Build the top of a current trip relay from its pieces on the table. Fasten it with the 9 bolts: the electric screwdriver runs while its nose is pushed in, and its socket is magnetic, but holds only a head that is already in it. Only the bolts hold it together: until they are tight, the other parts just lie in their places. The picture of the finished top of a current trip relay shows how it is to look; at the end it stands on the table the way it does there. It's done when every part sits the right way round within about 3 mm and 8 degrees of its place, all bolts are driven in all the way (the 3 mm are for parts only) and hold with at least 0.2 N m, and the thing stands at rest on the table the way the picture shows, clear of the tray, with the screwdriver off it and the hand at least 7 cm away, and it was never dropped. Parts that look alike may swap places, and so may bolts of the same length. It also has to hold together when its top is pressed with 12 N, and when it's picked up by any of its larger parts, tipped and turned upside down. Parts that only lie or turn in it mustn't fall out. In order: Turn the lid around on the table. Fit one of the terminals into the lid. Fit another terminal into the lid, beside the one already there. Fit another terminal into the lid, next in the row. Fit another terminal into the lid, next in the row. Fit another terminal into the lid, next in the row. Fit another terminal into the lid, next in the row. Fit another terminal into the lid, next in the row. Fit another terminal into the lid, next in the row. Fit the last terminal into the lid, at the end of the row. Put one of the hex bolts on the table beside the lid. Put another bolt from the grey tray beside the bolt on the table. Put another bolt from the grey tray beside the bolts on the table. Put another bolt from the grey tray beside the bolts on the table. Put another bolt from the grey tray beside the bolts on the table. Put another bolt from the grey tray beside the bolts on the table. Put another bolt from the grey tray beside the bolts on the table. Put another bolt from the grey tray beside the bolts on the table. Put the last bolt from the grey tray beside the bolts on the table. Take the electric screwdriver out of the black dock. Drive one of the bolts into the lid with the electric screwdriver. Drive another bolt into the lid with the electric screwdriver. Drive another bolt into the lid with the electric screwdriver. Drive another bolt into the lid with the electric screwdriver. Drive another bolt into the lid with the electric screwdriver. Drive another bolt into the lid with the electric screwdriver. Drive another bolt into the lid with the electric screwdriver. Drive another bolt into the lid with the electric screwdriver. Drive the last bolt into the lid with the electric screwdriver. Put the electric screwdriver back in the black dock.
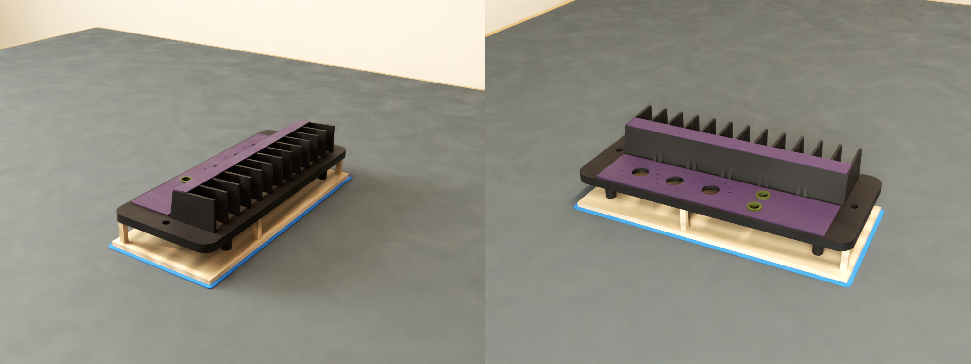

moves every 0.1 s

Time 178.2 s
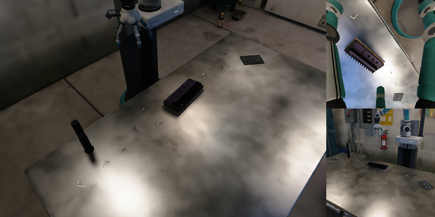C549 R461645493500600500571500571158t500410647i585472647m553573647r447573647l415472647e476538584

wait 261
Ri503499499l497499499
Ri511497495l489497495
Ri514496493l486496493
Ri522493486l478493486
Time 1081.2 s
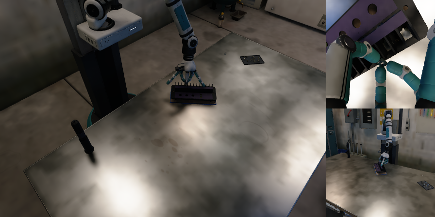C549 R533725494496595469508532595018t500485633i607465634m510515633r490514632l396466637e484577524

R499503499
R499503499
R499502500
R499502500
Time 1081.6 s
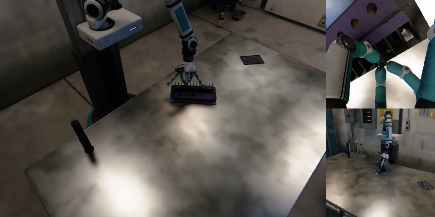C549 R533726494496595469508532595018t500485633i607465634m510515633r490514632l395466636e485578524

hold
R498501500
Rm497496497
hold
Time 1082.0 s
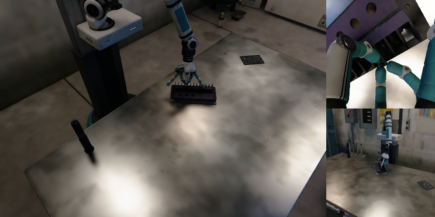C549 R533727494497595468508532595018t500485633i607465634m510515633r490514632l394465636e485579524

R498499500500500501500
hold
hold
R499500500
Rm497497498l499500499
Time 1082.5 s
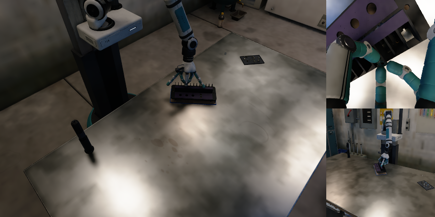C549 R533726494496595468508532594017t500485633i607465634m510515633r490514632l394465635e485579524

Ri499500501
R499500500
R499501500i498501501l500501500
R499502501500499501500i498501501
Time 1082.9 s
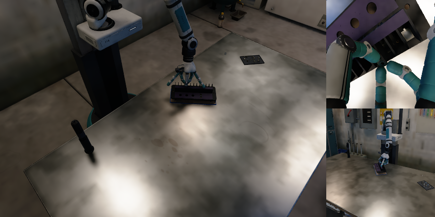C549 R533727494497595468508532594018t500485633i605466636m510515633r490514632l395465636e485579524

R499502501500497501500i499501501
R499502501501495501500i495502503l500502501
R499502501501494501500i494502504
R499502501501494501500i496501503l500504501
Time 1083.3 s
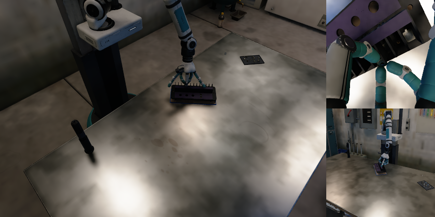C549 R533727494499595468503532595018t500485633i601467638m510515633r490514633l395462635e485579524

Ri496501503
R499501500500499501500m498497498
R499501500500503501500i498501501l503505503
R499501499501506502500
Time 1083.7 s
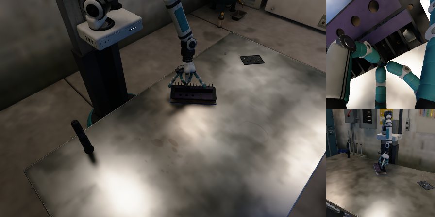C549 R533727494499595468505532595018t500485632i598468641m510515633r490514633l393463634e485579524

R498501499501507502500l504504504
R497501499501508501500i498500501l506503505
R497501499500508501500l506502505
R497500499500506502500l505502504
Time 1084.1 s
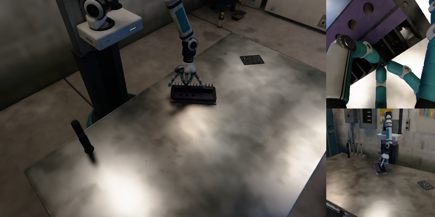C549 R533728494496595468513532594018t500485632i597468641m510515633r491514632l392465634e486580524

R497500499501504502500l505502504
R497500499501501501500
R497500500501496501500l506501505
R497500500501494501500
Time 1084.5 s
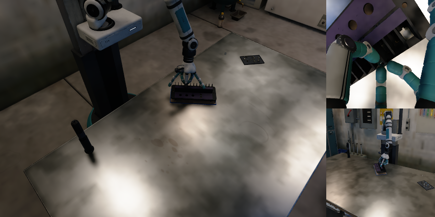C549 R533727494495595468513532594018t500485632i596468642m510515633r491514632l392464634e486580524

R498500500500494501500
R498500500500495501500l504504503
Rl503504503
hold
Rl505505505
hold
Rl504505504
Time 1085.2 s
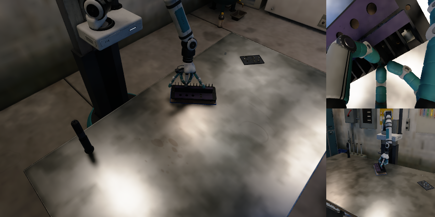C549 R533727493497595468508532594018t500485632i596468642m510515633r491514632l394462635e485579524

Rl502504503
hold
hold
hold
R498500501
hold
Rm497496497
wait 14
Rr502498499
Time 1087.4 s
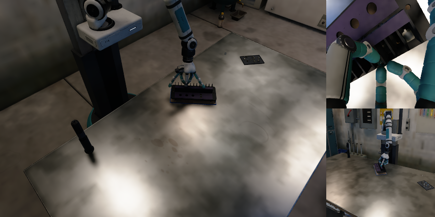C549 R533727493497595468508532594018t500485632i596468642m510515633r491514632l395462635e485579524

hold
hold
hold
hold
hold
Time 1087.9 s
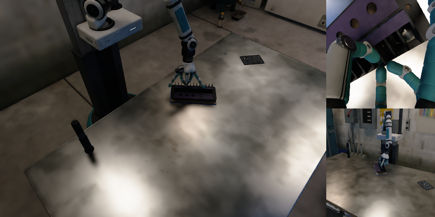C549 R533727493497595468508532594017t500485633i596468642m510515633r491514633l395462635e485579524

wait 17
Rt500502499r501498498
hold
R498500500m498497498r501499499l499502500
R498500498499499501500t500501499m500499500r501500500l500501500
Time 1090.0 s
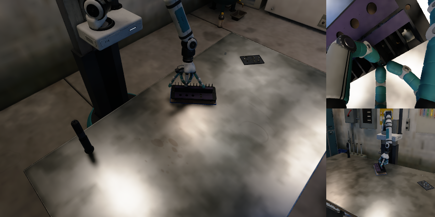C549 R533727493497595468508532594017t500484633i596468642m510515633r490514632l395462635e485579524

R498500496497499501500t500500499m501501500r500501500l499500500
R498499498492500502500t500499499l501500500
R499498500488500502500t500498500m501502500r499501500l501500501
R499498501486500502500t500497501m501502500r499501500
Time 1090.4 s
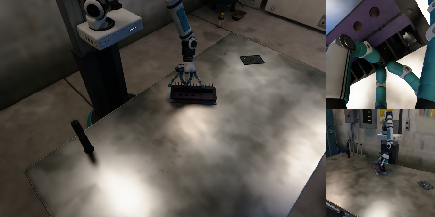C549 R533727493496591458507542590019t500484632i596468642m511515633r490515633l396463636e487581527

R499498500487500501500t500497501m501502500r498502500
R499497498491500500500t500493500i503499498m503504500r496505500l497499498
R499496496495500500500t500497500i505498497m501502500r497502500l496500497
R498497495t500495500i509497494m503504500r495504500l495500496
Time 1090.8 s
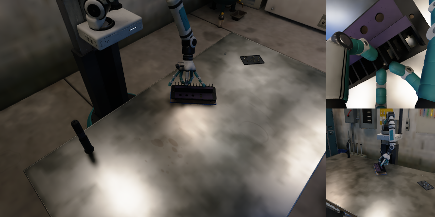C549 R533726492495584447507554584027t500479633i597468641m513518633r488519633l395463636e489583530

R499498495t500494500i511497492m504505500r495505500l495500496
Ri510497492m505505500r495505499l495500496
Rt500496500i508498494
R498498501t500498500i505498496r499500500
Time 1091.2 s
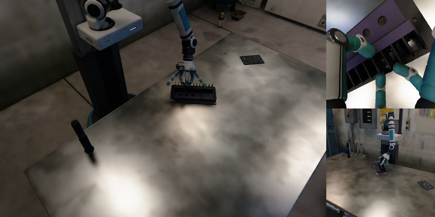C549 R533726490495584446506555584042t500473633i610464632m517524633r482524632l390463632e488583530

R499495503t500503500i503499497m498497500r502498500l497500497
R501490504t500503500m497496500r503497500
R504485506503500500500m497496500r503496500
R509482508512500499500t500502499m499498499r501498499
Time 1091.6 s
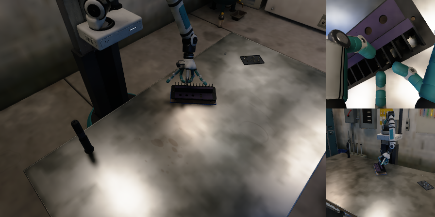C549 R534722492495585447506553584036t500475633i612463629m516521633r484522632l391464632e487580531

R513482508521500498500t500506497i496501504m497496497r503496498l499500499
R515484505522500498500t500509495i494502505m495493495r505494496l502501502
R513488504518500498500t500507496m496495496r504495497l505502504
R508492503511500498500t500495503i503499497m501502502r499501502l496499496
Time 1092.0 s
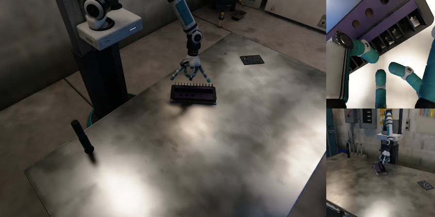C549 R540717496497596472507528596022t500483628i607465634m512516629r488517629l393465635e482574525

R503496501l496498496
Rt500493504l493497493
hold
hold
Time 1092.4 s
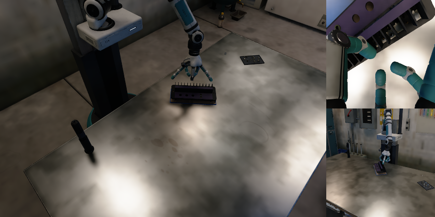C549 R541716496498597476507524597032t500476633i613463629m514520632r486520632l389464631e482574524

hold
Rl499500500
hold
hold
hold
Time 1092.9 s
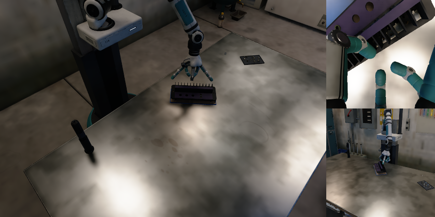C549 R541716496498597476507524597033t500475633i613463629m514520632r486520633l386463628e482574524

hold
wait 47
B500506500
B500516500
B501527500
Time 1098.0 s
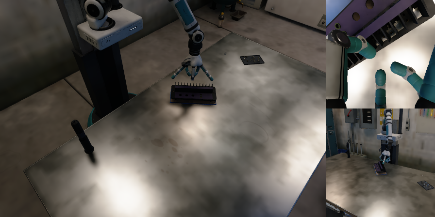C549 R542716497498597476507524597033t500475633i613463629m514520632r486520633l387463629e484574526

B501537500
B501546500
B501553500
B501557501
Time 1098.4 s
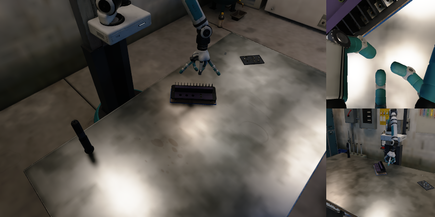C549 R556716511498597476507524597033t500475633i613463629m514520632r486520633l387463629e497574539

B501559501
B501559500
B501557500
B501552500
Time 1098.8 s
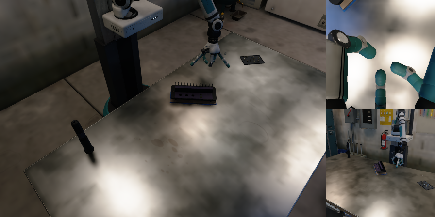C549 R574716529497597476507524597033t500475633i613463629m514520632r486520633l387463629e514574557

B501545500
B501537500
B500527500
B500515500
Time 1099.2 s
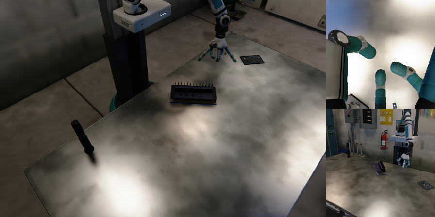C549 R585716540497597476507524597033t500475633i613463629m514520632r486520633l387463629e526574568

hold
hold
hold
hold
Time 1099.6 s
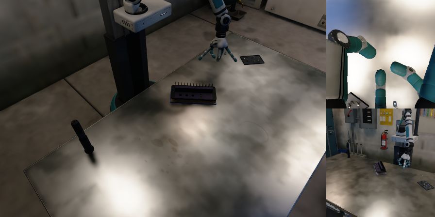C549 R586716541498597476507524597033t500475633i613463629m514520632r486520633l387463629e526574569

hold
hold
hold
hold
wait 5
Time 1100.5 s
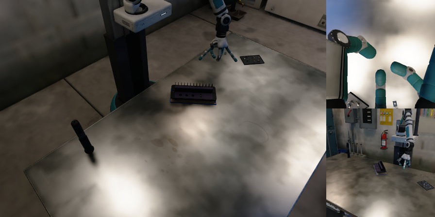C549 R586716541498597476507524597033t500475633i613463629m514520632r486520633l387463629e527574569

R500499502500504499500
R501500505500509498500
R503501510500517495500
R505502515500525493500t500501500
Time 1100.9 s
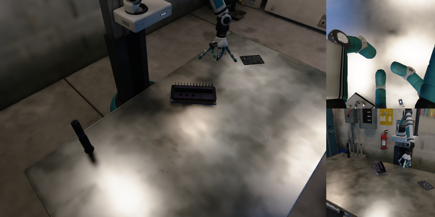C549 R587716543498597476521524595033t500475633i613463629m514520632r486520633l387463629e527574570

R506502519501533492500m500499500r501499500
R507502521501538491500t500504498i497501503m498497498r502497498l502501501
R508502522501540490500t500507496i494502505m496495497r504495497l504502504
R508503523502540490500t500508495m495494496r504494496l506502505
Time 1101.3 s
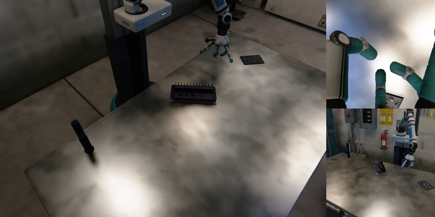C549 R590718552498598478569517571027t500479631i611464631m513518631r487518631l389464631e529576574

R508502523502540491500t500498501i499501501m501501501r499501501l500500501
R508501522502540492500t500496503i505499496m502502502r498502502l497499497
R508501523502540492500t500496503i505499496m502502502r498502502
R509502523502541492500t500502500i501500499m499499500r501499500l499500499
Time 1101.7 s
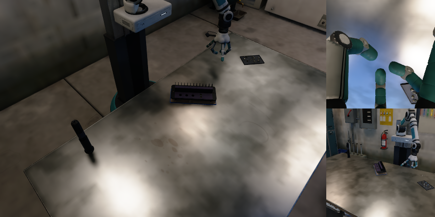C549 R594719562499598482598505520027t500479632i612464630m513517632r487517632l389464630e531578578

R509502523502541492500t500506497i496501504m497496498r504496498l506502505
R509503523502540493500t500508495i494502505m495494496r505494496l506502505
R509502523502540493500t500498502i499500500m501501502r499501502l501500501
R509502522502540493500t500497503i504499496m501502502r498502502l495498496
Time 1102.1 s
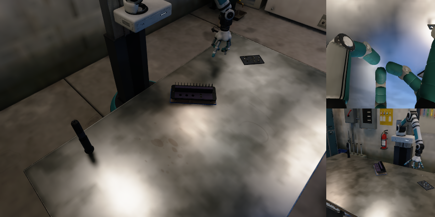C549 R598720571499599485595496468016t500485628i608465634m510513629r491513629l393465634e533581583

R510502523503541494500i505498495m502502503r498502503
R509502524503541494500t500502500i501499499m499499500r501499500l499500499
R509502524503540495500t500505497i497501503m498497498r503496498l503501503
R509502523503540495500t500506496i494502505m496495496r504495496l506502505
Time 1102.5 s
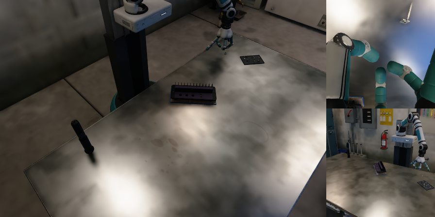C549 R603722583499599489553491416019t500483631i611464631m511514632r490514632l389464631e534584587

R509503522503541496500t500509494i494502505m495492494r506492494l506502505
R509502523503541496500t500509494i494502505m494492494r505492494l506502505
R509502523503540496500t500506497i494502505m496495497r504495497l506502505
R510502522503540497500t500493506i499500501m502505505r497505505l502500501
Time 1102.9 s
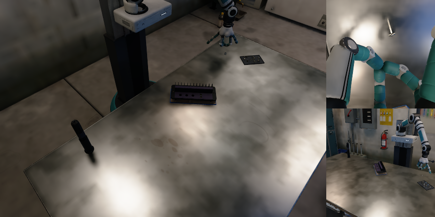C549 R606723591499600493503493400003t500492625i605466636m507508627r493507627l395466636e536587591

R510502522503540498500t500491508i509497493l493498494
R508502521503541498500m502505505l491497492
R507501520503538498500r499503502l489496490
R506501518503534499500
